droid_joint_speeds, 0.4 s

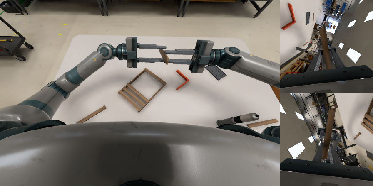R joints 52 68 -69 126 -14 34 22, 443 -108 371, 1 100 0, -50 0 -87, 24. L joints 38 31 -50 119 -76 36 -105, 481 -95 349, -2 -100 0, 50 -1 87, 44. Torso joints 761. Base. Camera 115 0 703, 42 1 -91, 2 -100 0

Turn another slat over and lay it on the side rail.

[0.00, 0.00, 0.00, 0.00, 0.00, 0.00, 0.00, 0.89, 0.00, 0.00, 0.00, 0.00, 0.00, 0.00, 0.00, 0.83, 0.000, 0.000, 0.000, 0.000]
